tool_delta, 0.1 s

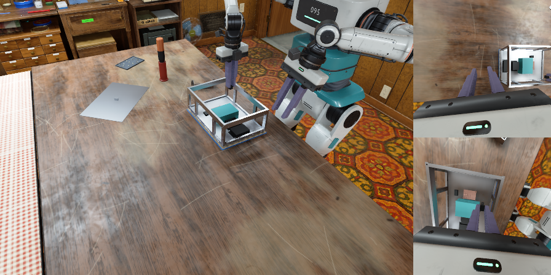R 105 620 1089, 1 100 -4, 87 1 50, 14. L 238 523 749, -31 95 -1, -58 -18 79, 32. Base. Camera 1522, 0 65 76, 100 0 0

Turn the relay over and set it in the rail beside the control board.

R504502533498505503486 L503491499511504504500 B500500500
